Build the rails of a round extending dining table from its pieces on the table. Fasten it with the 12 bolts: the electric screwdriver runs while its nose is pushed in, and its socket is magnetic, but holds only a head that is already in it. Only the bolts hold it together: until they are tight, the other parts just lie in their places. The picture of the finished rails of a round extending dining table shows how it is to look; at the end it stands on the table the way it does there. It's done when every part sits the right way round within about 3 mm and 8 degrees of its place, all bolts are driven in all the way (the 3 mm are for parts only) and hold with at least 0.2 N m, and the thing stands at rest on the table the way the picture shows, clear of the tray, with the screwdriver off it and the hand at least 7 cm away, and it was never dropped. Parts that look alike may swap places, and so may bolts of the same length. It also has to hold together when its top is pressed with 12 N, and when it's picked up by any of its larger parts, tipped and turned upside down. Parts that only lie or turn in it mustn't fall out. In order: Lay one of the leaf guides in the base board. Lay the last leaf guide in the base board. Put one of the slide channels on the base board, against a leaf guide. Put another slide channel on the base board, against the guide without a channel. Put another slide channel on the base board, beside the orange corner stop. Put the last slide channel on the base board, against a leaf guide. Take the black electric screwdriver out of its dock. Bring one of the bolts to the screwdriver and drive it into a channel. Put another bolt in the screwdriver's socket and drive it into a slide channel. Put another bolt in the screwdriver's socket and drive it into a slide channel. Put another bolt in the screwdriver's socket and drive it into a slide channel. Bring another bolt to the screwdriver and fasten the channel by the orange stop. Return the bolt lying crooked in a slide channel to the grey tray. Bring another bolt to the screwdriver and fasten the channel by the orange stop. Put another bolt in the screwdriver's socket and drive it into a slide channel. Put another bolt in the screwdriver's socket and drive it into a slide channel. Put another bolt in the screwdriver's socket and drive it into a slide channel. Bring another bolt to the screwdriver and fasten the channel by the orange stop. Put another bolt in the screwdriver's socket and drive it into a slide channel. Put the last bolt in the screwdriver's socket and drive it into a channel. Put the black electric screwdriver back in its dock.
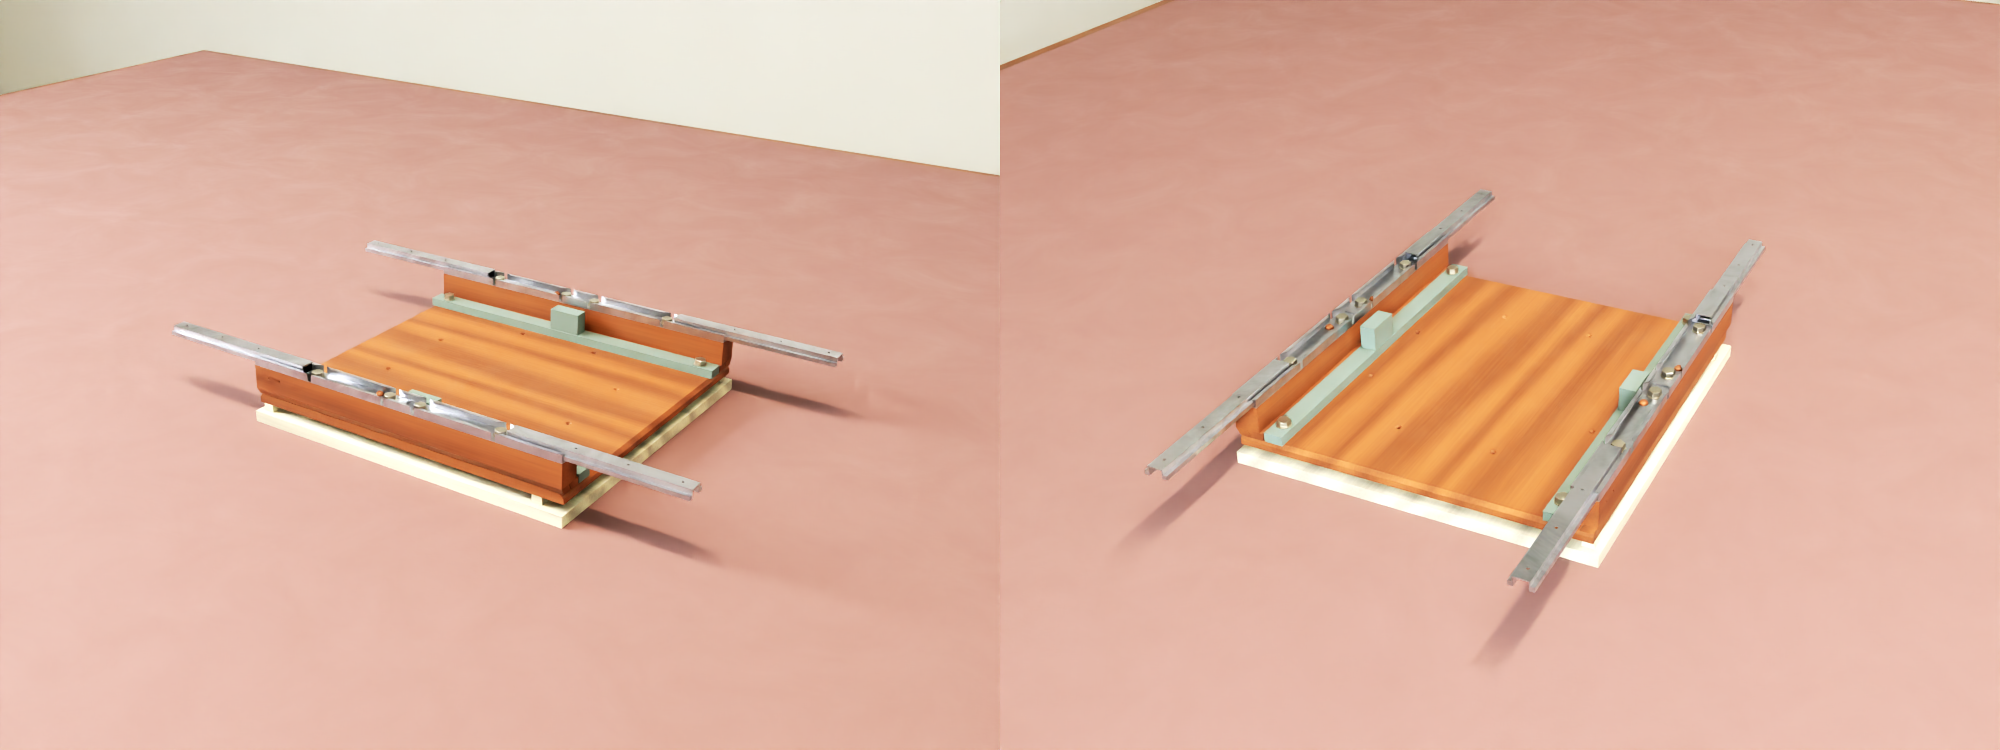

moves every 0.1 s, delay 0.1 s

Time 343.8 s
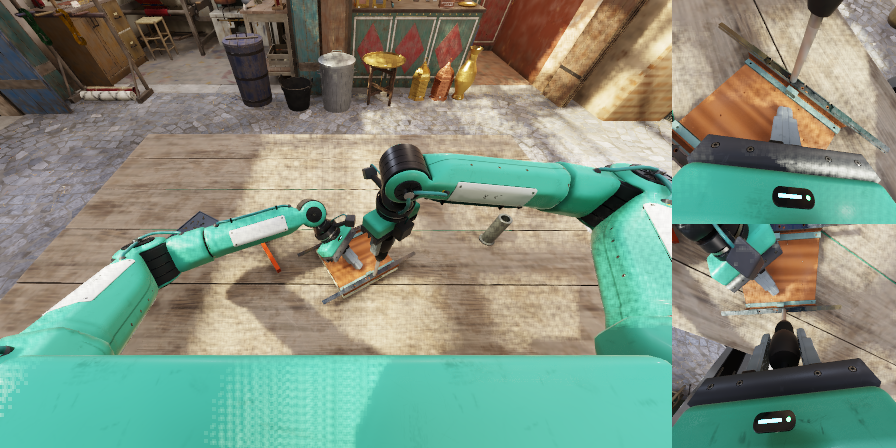C552 R520618324500600500581500558037e612572317 L511657332561570464449500414000e393614312 E500552

hold
hold
R500504500
hold
hold
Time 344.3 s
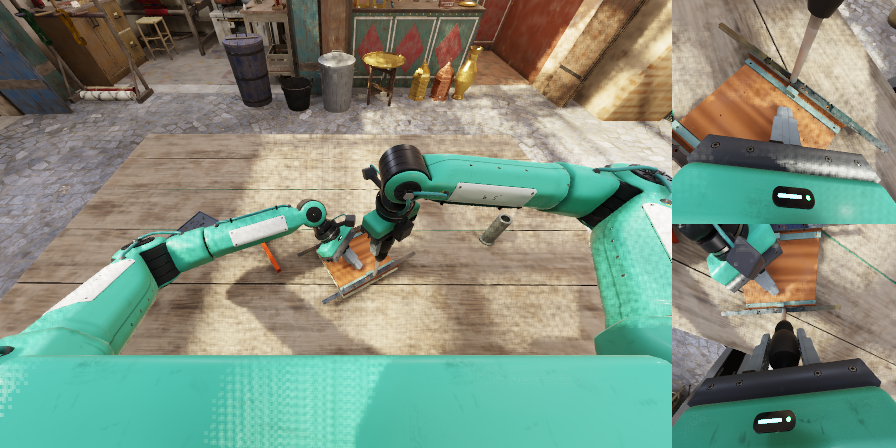C552 R520618324500600500581500558037e612573317 L511657332561570464449500414000e393614312 E500552

hold
hold
hold
hold
hold
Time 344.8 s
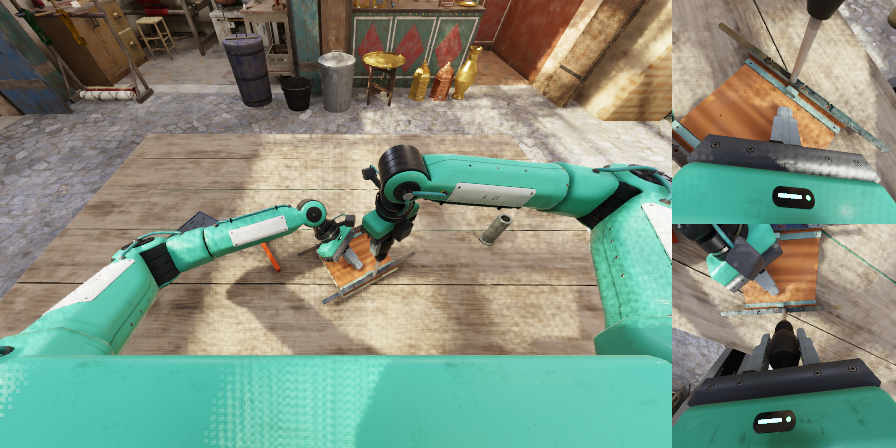C552 R520618324500600500581500558037e612573317 L511657332561570464449500414000e393614312 E500552

hold
R501504499
hold
hold
R500503500
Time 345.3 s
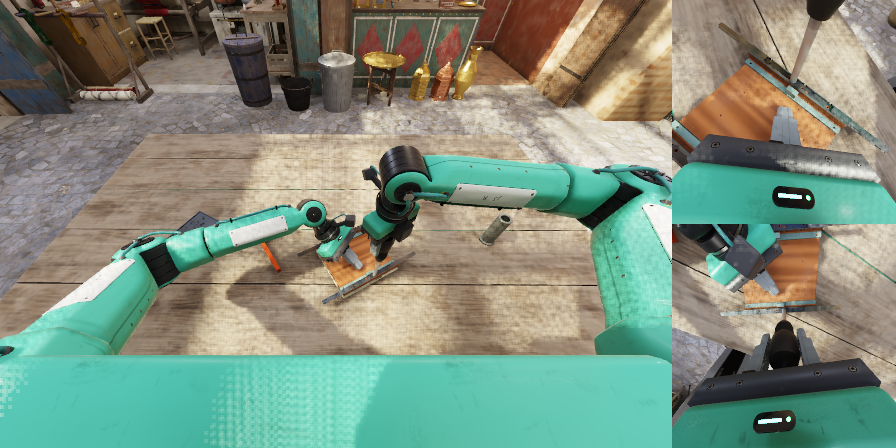C552 R520619324500600500581500558037e612573317 L511657332561570464449500414000e393614312 E500552

hold
hold
hold
hold
hold
